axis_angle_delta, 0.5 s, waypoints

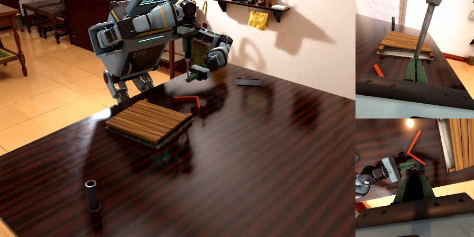R 519 -3 292, 1 0 -100, 17 -99 0, 29. L 520 6 116, 17 -97 -15, -99 -17 0, 2. Base. Camera 1921 -1150 920, -69 53 -50, 61 79 0

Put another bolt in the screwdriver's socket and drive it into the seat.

right position: 0.0 0.0 -0.4; rotation: -0.96 0.26 0.01 0.2; gripper: 0.0
left position: 0.0 0.1 0.2; rotation: -0.98 -0.19 -0.05 0.6; gripper: 0.3
base: 0.0 0.0 0.0
